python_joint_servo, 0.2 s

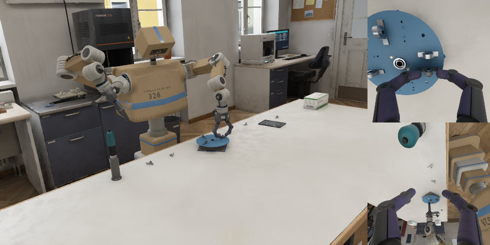R joints 162 62 -140 96 -84 48 -46, 350 -399 275, 10 43 -90, -97 25 1, 56, tips 0 -36 146, 0 36 146. L joints 110 1 -127 74 -58 26 67, 458 126 44, -1 0 -100, 14 99 0, 27, tips 0 22 130, 0 -22 131. Torso joints 406. Base. Camera 1530 -1005 643, -74 60 -31, 64 76 -7
right.servo_j([2.828, 1.080, -2.439, 1.676, -1.469, 0.846, -0.796])
right.gripper.move(0.056)
right.move_thumb(0.000, -0.036, 0.146)
right.move_index(0.000, 0.036, 0.146)
left.servo_j([1.917, 0.014, -2.222, 1.295, -1.021, 0.453, 1.166])
left.gripper.move(0.027)
left.move_thumb(0.000, 0.022, 0.130)
left.move_index(0.000, -0.022, 0.131)
torso.move(0.406)
base.move(0.000, 0.000, 0.000)

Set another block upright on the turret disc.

right.servo_j([2.828, 1.080, -2.439, 1.677, -1.469, 0.846, -0.795])
left.servo_j([1.964, 0.021, -2.203, 1.307, -1.052, 0.487, 1.161])
left.gripper.move(0.028)
left.move_index(0.000, -0.022, 0.130)
